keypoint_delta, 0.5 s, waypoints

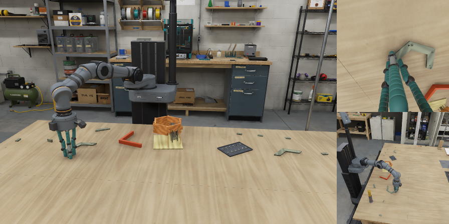R -458 582 1050, 0 100 -1, -44 1 90, 28. Base. Camera 595, 0 33 94, 100 0 0

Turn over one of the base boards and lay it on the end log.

R542330532498499504502499496 B500500500
